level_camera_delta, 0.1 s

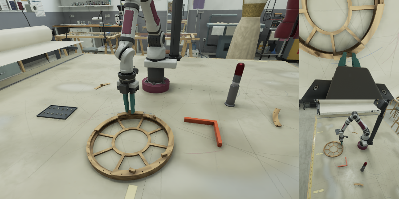R -90 376 571, 0 100 0, -92 0 40, 17. Camera 418, 0 49 87, 100 1 0

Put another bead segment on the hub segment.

R500503498500500500483
